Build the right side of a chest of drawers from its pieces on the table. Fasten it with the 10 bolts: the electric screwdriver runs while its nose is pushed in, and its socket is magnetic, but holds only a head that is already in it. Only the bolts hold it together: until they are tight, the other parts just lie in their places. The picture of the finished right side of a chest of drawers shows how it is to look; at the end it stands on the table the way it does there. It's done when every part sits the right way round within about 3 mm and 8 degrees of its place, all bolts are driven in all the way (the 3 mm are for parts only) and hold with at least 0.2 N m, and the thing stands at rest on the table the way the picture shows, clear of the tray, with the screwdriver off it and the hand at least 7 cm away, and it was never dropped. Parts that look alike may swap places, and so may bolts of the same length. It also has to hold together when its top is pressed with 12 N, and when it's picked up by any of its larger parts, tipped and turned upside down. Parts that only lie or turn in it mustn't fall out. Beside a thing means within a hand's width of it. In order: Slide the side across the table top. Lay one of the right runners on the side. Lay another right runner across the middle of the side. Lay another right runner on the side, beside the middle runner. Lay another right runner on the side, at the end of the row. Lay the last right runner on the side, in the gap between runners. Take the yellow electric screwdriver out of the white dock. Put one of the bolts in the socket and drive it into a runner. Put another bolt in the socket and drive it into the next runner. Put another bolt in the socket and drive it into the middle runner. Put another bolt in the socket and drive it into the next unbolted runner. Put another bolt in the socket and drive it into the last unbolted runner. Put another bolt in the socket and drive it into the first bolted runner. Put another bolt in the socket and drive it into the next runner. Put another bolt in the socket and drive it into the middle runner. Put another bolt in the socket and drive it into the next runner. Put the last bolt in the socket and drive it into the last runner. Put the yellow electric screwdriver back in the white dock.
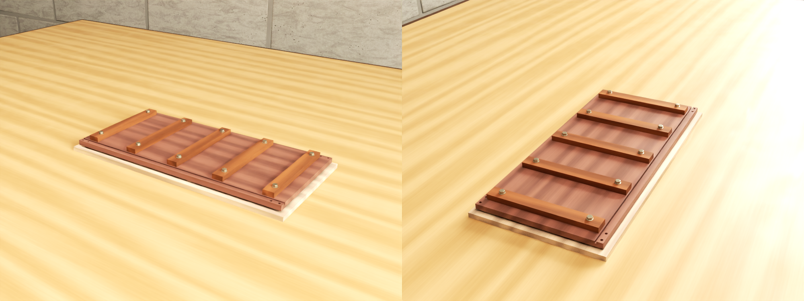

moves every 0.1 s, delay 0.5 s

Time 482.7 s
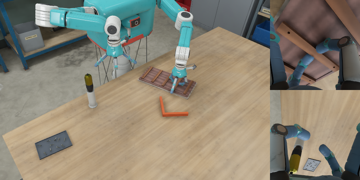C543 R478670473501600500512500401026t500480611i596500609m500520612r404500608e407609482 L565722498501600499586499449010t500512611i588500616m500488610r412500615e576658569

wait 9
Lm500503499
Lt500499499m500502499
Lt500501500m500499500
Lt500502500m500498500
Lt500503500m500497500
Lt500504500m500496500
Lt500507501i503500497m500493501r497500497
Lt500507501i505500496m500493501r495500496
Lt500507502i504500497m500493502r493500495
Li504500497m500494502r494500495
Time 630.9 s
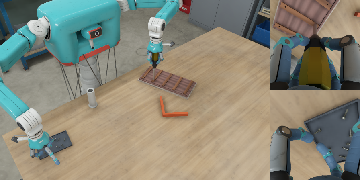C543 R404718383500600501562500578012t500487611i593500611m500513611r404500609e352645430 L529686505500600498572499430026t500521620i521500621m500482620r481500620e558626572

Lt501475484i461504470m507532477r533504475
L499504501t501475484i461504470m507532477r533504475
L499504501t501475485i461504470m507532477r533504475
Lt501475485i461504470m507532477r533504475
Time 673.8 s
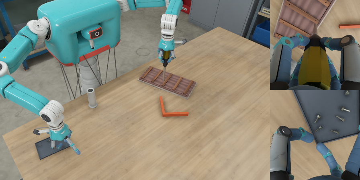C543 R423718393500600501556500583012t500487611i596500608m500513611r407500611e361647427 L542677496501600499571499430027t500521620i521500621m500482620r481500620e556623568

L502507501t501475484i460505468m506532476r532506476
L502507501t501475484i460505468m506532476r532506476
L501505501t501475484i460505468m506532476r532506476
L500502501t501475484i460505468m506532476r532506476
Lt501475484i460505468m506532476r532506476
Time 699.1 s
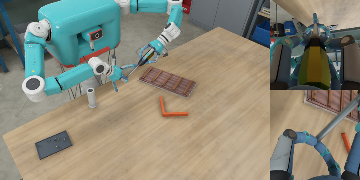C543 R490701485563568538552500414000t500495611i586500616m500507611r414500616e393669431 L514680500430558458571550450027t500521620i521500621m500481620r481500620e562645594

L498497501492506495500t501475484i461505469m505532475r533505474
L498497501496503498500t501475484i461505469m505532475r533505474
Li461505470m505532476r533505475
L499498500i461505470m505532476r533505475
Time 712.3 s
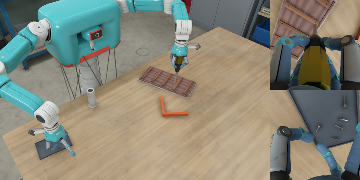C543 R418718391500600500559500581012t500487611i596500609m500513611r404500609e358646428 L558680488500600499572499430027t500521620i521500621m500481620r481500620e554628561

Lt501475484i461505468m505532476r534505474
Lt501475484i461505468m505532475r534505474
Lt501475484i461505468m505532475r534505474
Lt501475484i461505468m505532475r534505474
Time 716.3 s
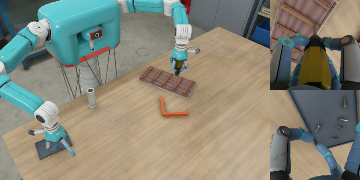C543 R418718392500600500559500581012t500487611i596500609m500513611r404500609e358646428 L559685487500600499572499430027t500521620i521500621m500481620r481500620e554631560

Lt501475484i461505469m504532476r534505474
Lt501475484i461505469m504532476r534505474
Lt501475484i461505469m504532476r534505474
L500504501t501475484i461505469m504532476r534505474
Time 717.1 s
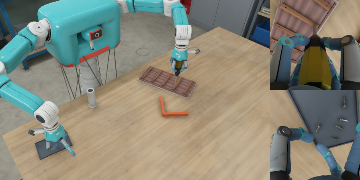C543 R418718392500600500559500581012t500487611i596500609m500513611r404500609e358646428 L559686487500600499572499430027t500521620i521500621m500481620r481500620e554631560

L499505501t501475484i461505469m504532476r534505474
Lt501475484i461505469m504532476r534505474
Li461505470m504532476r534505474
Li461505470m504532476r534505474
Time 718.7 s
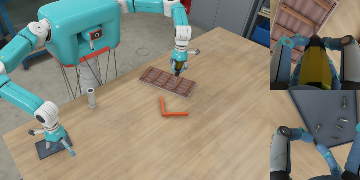C543 R418718392500600500559500581012t500487611i596500609m500513611r404500609e358646428 L559686487500600499572499430027t500521620i521500621m500481620r481500620e554631560

Li461505469m504532476r534505474
L500505501t501475484i461505469m504532476r534505474
Li461505469m504532476r534505474
Lt501475484i461505469m504532476r534505474
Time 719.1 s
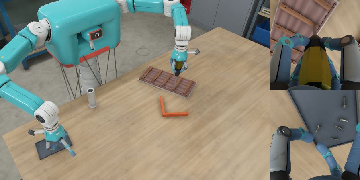C543 R418718392500600500559500581012t500487611i596500609m500513611r404500609e358646428 L559687487500600499572499430027t500521620i521500621m500481620r481500620e554631560

Lt501475484i461505469m504532476r534505474
Lt501475484i461505469m504532476r534505474
Lt501475484i461505469m504532476r534505474
L500505501i461505469m504532476r534505474
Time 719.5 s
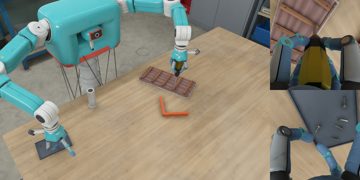C543 R418718392500600500559500581012t500487611i596500609m500513611r404500609e358646428 L559687487500600499572499430027t500521620i521500621m500481620r481500620e554631560

R499499500 Lt501475484i461505469m504532476r534505474
R499501501 Li461505470m504532476r534505474
R498503501 Lt501475484i461505469m504532476r534505474
R498504502 Lt501475484i461505469m504532476r534505474
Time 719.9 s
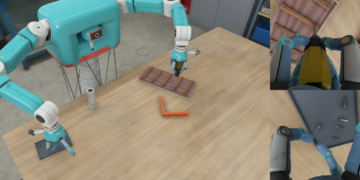C543 R418718392500600500559500581012t500487611i596500609m500513611r404500609e358646428 L559687487500600499572499430027t500521620i521500621m500481620r481500620e554631560

R498504502 Lt501475484i461505469m504532476r534505474
R498504501 Lt501475484i461505469m504532476r534505474
R498503501 Lt501475484i461505469m504532476r534505473
R498503501 Lt501475484i461505469m504532476r534505473
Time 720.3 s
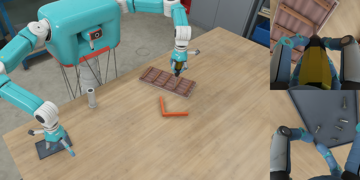C543 R418718391500600500559500581012t500487611i596500609m500513611r404500609e357646428 L559687487500600499572499430027t500521620i521500621m500481620r481500620e554631560

R498504501 Li461505470m504532476r534505474
R499505500 Li461505470m504532476r534505474
R500505500 Lt501475484i461505469m504532476r534505474
R500504500 Lt501475484i461505469m504532476r534505474
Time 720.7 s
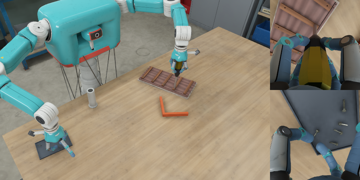C543 R417720392500600500559500581012t500487611i596500609m500513611r404500609e357647428 L559687487500600499572499430027t500521620i521500621m500481620r481500620e554631560

R500503501 Lt501475484i461505469m504532476r534505474
R500502501 Lt501475484i461505469m504532476r534505474
R500501501t500505500m500495500 Lt501475484i461505469m504532476r534505474
Lt501475484i461505469m504532476r534505474
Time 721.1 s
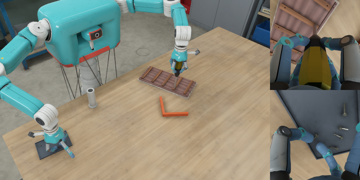C543 R416723392500600500559500581012t500487611i596500609m500513611r404500609e357648428 L559687487500600499572499430027t500521620i521500621m500481620r481500620e554632560

Lt501475484i461505469m504532476r534505474
Rt500504500m500496500 Lt501475484i461505469m504532476r534505474
Rt500504501m500496501 Lt501475484i461505469m504532476r534505473
Rt500504501m500496501 Lt501475484i461505469m504532476r534505473
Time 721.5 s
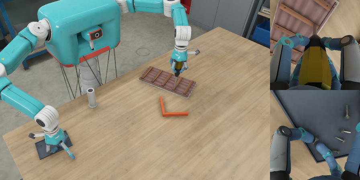C543 R416725392500600500559500581012t500487611i596500609m500513611r404500609e357649428 L559687487500600499572499430027t500521620i521500621m500481620r481500620e554631560

Rt500500499m500499499 Lt501475484i461505469m504532476r534505474
Rt500502497i498500502m500495495r503500503 Lt501475484i461505469m504532476r534505474
Ri495500504r505500504 Lt501475484i461505469m504532476r534505474
Rt500503498i494500505m500495497r505500504 Lt501475484i461505469m504532476r534505473
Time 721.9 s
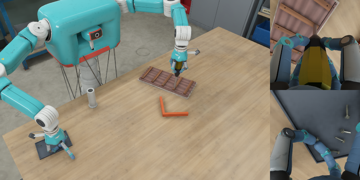C543 R416725392500600500559500581001t500493611i596500609m500507610r404500609e357649428 L559687487500600499572499430027t500521620i521500621m500481620r481500620e554632560

R500499500i495500504r505500504 Lt501475484i461505469m504532476r534505473
R500497500t500501500i495500504m500497499r505500504 Lt501475484i461505469m504532476r534505473
R500493500i497500503r505500503 Lt501475484i461505469m504532476r534505473
R500490500i498500501m500497498r502500501 Lt501475484i461505469m504532476r534505473
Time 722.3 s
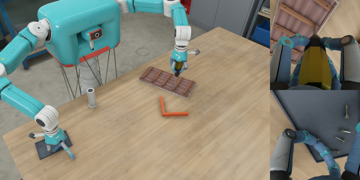C543 R416725393500600500559500581000t500494610i596500609m500506611r404500609e357649428 L559687487500600499572499430027t500521620i521500621m500481620r481500620e554632560

R501488500t500502499i500500499 Lt501475484i461505470m504532476r534505474
R500487500r501500500 Lt501475484i461505469m504532476r534505473
R500488500r501500501 Lt501475484i461505469m504532476r534505474
R500491500 Lt501475484i461505469m504532476r534505474
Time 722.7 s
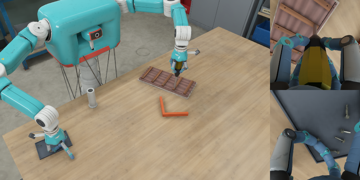C543 R416725393500600500559500581000t500495610i591500613m500506611r410500614e357649428 L559687487500600499572499430027t500521620i521500621m500481620r481500620e554632560

R500494501 Lt501475484i461505469m504532476r534505473
Lt501475484i461505469m504532476r534505473
Lt501475484i461505469m504532476r534505473
Lt501475484i461505469m504532476r534505473
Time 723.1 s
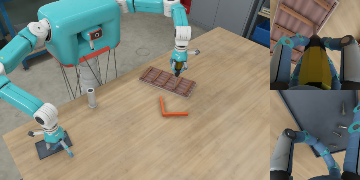C543 R416721392500600500559500581000t500495611i586500616m500506611r413500615e356647428 L559687487500600499572499430027t500521620i521500621m500481620r481500620e554632560

Lt501475484i461505469m504532476r534505473
Lt501475484i461505469m504532476r534505473
Lt501475484i461505469m504532476r534505473
Lt501475484i461505469m504532476r534505473
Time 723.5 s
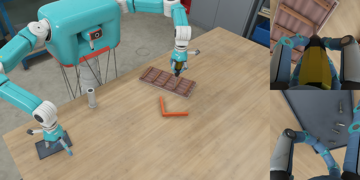C543 R416719393500600500559500581000t500495611i586500617m500506611r414500616e356646429 L559687487500600499572499430027t500521620i521500621m500481620r481500620e554632560

Lt501475484i461505469m504532476r534505473
Lt501475484i461505469m504532476r534505473
Lt501475484i461505469m504532476r534505473
Lt501475484i461505469m504532476r534505473
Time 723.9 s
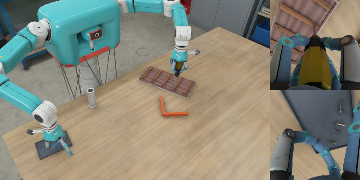C543 R416719393500600500559500581000t500495611i586500617m500506611r414500616e356646429 L559687487500600499572499430027t500521620i521500621m500481620r481500620e554632560

Lt501475484i461505469m504532476r534505473
Lt501475484i461505469m504532476r534505473
Lt501475484i461505469m504532476r534505473
Lt501475484i461505469m504532476r534505473
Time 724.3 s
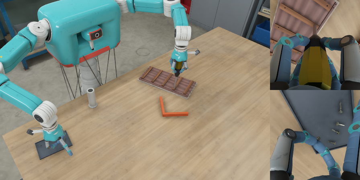C543 R416719393500600500559500581000t500495611i586500617m500506611r414500616e356646429 L559687487500600499572499430027t500521620i521500621m500481620r481500620e554632560

Lt501475484i461505469m504532476r534505473
Lt501475484i461505469m504532476r534505473
Lt501475484i461505469m504532476r534505473
R500498500 Lt501475484i461505469m504532476r534505473
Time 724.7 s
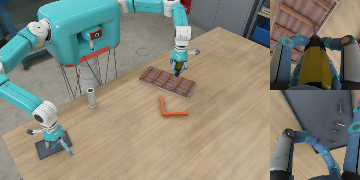C543 R416719393500600500559500581000t500495611i586500617m500506611r414500616e356646429 L559687487500600499572499430027t500521620i521500621m500481620r481500620e554632560

R500496500 Lt501475484i461505469m504532476r534505473
R501493500500499500500 Lt501475484i461505469m504532476r534505473
R502485501e499490500 L499505501t501475484i461505469m504532476r534505473
R502476503501497499500 Lt501475484i461505469m504532476r534505473
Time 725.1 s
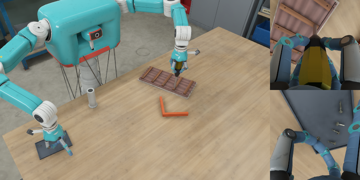C543 R416719393500600500559500581000t500495611i586500617m500506611r414500616e356646429 L559687487500600499572499430027t500521620i521500621m500481620r481500620e554632560

R506469508501490498500 L499504501t501475484i462505470m504532476r534505474
R511467514501481497500 L499503501i462505471m504532477r534505474
R516467521502472495500 L499501501t501475484i462505470m504532476r534505474
R521469527502465493500 L500500500t501475484i461505469m504532476r534505473
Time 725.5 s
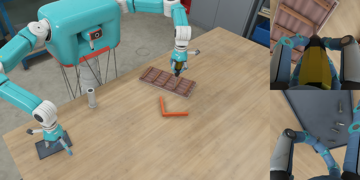C543 R416718393500600500559500581000t500495611i586500617m500506611r414500616e356646429 L559687487500600499572499430027t500521620i521500621m500481620r481500620e554632560

R523469530501461492500 L502499501500500502500t501475484i461505469m504532476r534505473
R524470531500459491500 L504499503499500504500t501475484i461505470m504532476r534505474
R523471531499459491500 L506500505497500506500t501475484i462505470m504532476r534505473
R523473532499459490500 L508500506495500507500t501475484i461505469m504532476r534505473
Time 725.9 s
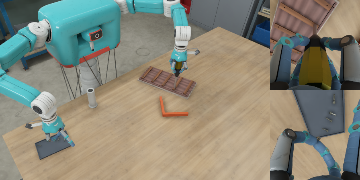C543 R419706396502600501546498589000t500495611i586500617m500506611r414500616e354640429 L558687487500600499572499430027t500521620i521500621m500481620r481500620e554632560

R523476532498459489500 L509501507495500508500t501475484i461505469m504532476r534505473
R523480531496460488500 L510502507495500509500t501475484i461505469m504532476r534505473
R523485531495460488500 L510503507495500509500t501475484i461505469m504532476r534505473
R524491531494460488500e509503497 L510503507495500509500t501475484i461505469m504532476r534505473
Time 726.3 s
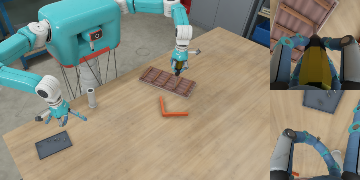C543 R428694408512599506491495599000t500495611i586500617m500506611r414500616e354637429 L559686487498600499572501430027t500521620i521500621m500481620r481500620e554632561

R524496531493460486500 L510504507495500509500t501475484i461505469m504532476r534505473
R524498531493461486500 L510505507495500509500t501475484i461505469m504532476r534505473
R524499531491462485500 L510504507494500509500t501475484i461505469m504532476r534505473
R525498531490462485500 L510504507494501509500t501475484i461505469m504532476r534505473
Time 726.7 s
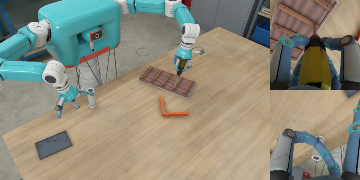C543 R437685420520597512442502581000t500495611i586500617m500506611r414500616e356636429 L562686489488599493572503430027t500521620i521500621m500481620r481500620e556634565

R524498531489462484500 L509503506495501508500t501475484i461505469m504532476r534505473
R523498531488463484500 L507501506495500508500t501475484i461505469m504532476r534505473
R522499531488464483500 L505495505496500507500t501475484i461505469m504532476r534505473
R522499531487464483500 L505489505497500506500t501475484i462505470m504532476r534505473
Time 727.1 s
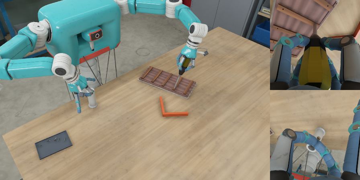C543 R448682435531593519407525527000t500495611i586500617m500506611r414500616e360638427 L567687492474595485571508430027t500521620i521500621m500481620r481500620e558638569

R522500531485465482500 L502484503498500504500t501475484i461505469m504532476r534505473
R524499531485465481500e521511500 L498482503499499503500t501475484i461505469m504532476r534505473
R524499531484466481500 L490483504499497504500t501475484i461505469m504532476r534505473
R524501531483467480500 L481486507499494506500t501475484i461505469m504532476r534505473
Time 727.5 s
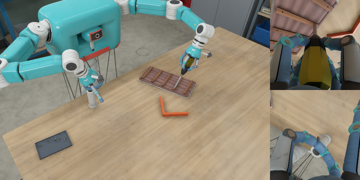C543 R458682446539589523413544477000t500495611i586500617m500506611r414500616e367644426 L571689494464591478569511429027t500521620i521500621m500481620r481500620e559642572

R522506531483469480500 L473492510501492509500t501475484i461505469m504532476r534505473
R521510530482470481500 L467495511501491511500t501475484i461505469m504532476r534505473
R520519528483473482500 L464497511501490513500t501475484i461505469m504532476r534505473
R520527526484476483500 L463496512501490513500t501475484i461505469m504532476r534505473
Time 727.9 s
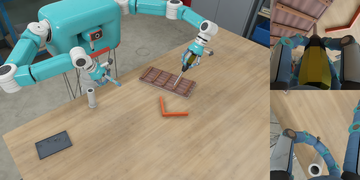C543 R470682461549582529458551425000t500495611i586500616m500506611r414500616e376649425 L572684496457587475569514429027t500521620i521500621m500481620r481500620e559641573

R517531522486479485500 L463497512502491513500t501475484i461505469m504532476r534505473
R514529518488483487500 L463497512502491514500t501475484i461505469m504532476r534505473
R509521512491489490500 L463497512502491514500t501475484i461505469m504532476r534505473
R505512508494493494500 L463496512502492513500t501475484i461505469m504532476r534505473
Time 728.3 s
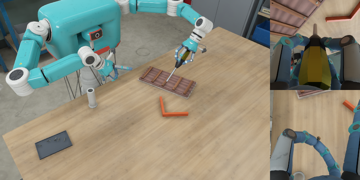C543 R480685473556575534512533406000t500495611i587500616m500506611r414500616e385656426 L561681499450581470574523437027t500521620i521500621m500481620r481500620e561641583

R501504504 L464496509502493512500t501475484i461505469m504532476r534505473
L467497505503494511500t501475484i461505469m504532476r534505473
R499499500500500500500 L471496499502496508500t501475484i461505469m504532476r534505473
L474494494501498504500t501475484i461505469m504532476r534505473
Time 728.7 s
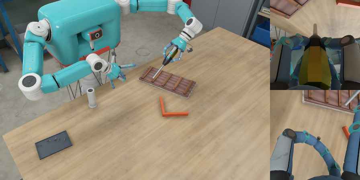C543 R489697483561570537546507411000t500495611i587500616m500506611r414500616e392666430 L545680503439571464576539448027t500521620i521500621m500482620r481500620e562643594

L477495491t501475484i461505469m504532476r534505473
L480495490t501475484i461505469m504532476r534505473
L485495492t501475484i461505469m504532476r534505473
L489496495t501475484i461505469m504532476r534505473
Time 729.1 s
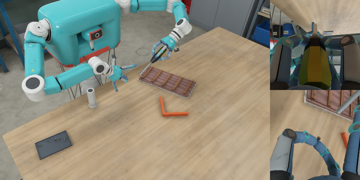C543 R490701485563568538551500414000t500495611i587500616m500506611r414500616e393668431 L530679507432561459573554458027t500521620i521500621m500482620r481500620e562644601

L493497498t501475484i461505469m504532476r534505473
L496498499t501475484i461505469m504532476r534505473
Lt501475484i461505469m504532476r534505473
Lt501475484i461505469m504532476r534505473
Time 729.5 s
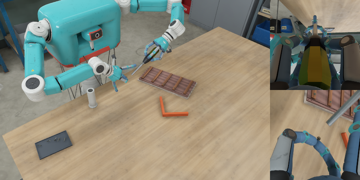C543 R490701485563568538552500414000t500495611i587500616m500506611r414500616e393668431 L520678503431558458572557460027t500521620i521500621m500482620r481500620e562644598

Lt501475484i461505469m504532476r534505473
Lt501475484i461505469m504532476r534505473
Lt501475484i461505469m504532476r534505473
Lt501475484i461505469m504532476r534505473
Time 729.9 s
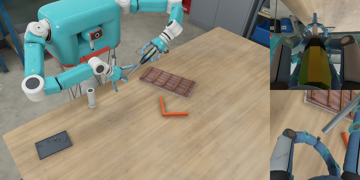C543 R490701485563568538551500414000t500495611i587500616m500506611r414500616e393668431 L517678501431558458572557460027t500521620i521500621m500482620r481500620e562644596

Lt501475484i461505469m504532476r534505473
Lt501475484i461505469m504532476r534505473
Lt501475484i461505469m504532476r534505473
Lt501475484i461505469m504532476r534505473
Lt501475484i461505469m504532476r534505473
Lt501475484i461505469m504532476r534505473
Lt501475484i461505469m504532476r534505473
Lt501475484i461505469m504532476r534505473
Lt501475484i461505470m504532477r534505474
Lt501475484i461505470m504532477r534505474
Lt501475484i461505469m504532476r534505473
Lt501475484i461505469m504532477r534505474
Lt501475484i461505469m504532477r534505474
Lt501475484i461505469m504532476r534505473
Lt501475484i461505469m504532476r534505473
Lt501475484i461505469m504532476r534505473
Lt501475484i461505469m504532476r534505473
Lt501475484i461505469m504532476r534505473
Lt501475484i461505469m504532476r534505473
Lt501475484i461505469m504532476r534505473
Lt501475484i461505469m504532476r534505473
Lt501475484i461505469m504532477r534505474
Lt501475484i461505469m504532477r534505474
Lt501475484i461505469m504532476r534505473
Lt501475484i461505469m504532476r534505473
Lt501475484i461505469m504532477r534505474
Lt501475484i461505469m504532477r534505474
L499497501500500501500t501475484i461505469m504532477r534505474
L497497500502499502500t501475484i461505469m504532477r534505474
L495497499502498501500t501475484i461505469m504532477r534505474
L495498498502498501500t501475484i461505469m504532477r534505474
L495499498t501475484i461505469m504532477r534505474
L496500499t501475484i461505469m504532477r534505474
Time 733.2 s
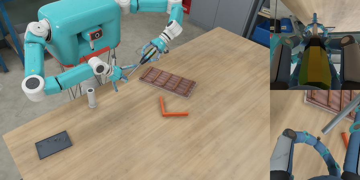C543 R490701485563568538551500414000t500495611i588500616m500506611r414500616e393668431 L517678501431558458572557460027t500521620i521500621m500482620r481500620e562644596

L496500499499500499500t501475484i461505469m504532477r534505474
L497500500498502498500i461505469m504532477r534505474
L498500500495504497500i461505470m504532477r534505474
L498499500491507495500i461505469m504532476r534505473
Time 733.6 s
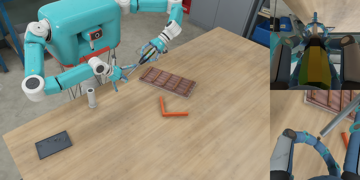C543 R490701485563568538551500414000t500495611i588500616m500506611r414500616e393668431 L515678501430558458572559463027t500521620i521500621m500482620r481500620e562644595

L499498501492507496500i461505469m504532476r534505473
L499497501497503499500i461505470m504532477r534505474
L500497500504496503500i461505470m504532477r534505474
L499497500511491506500i461505469m504532476r534505473
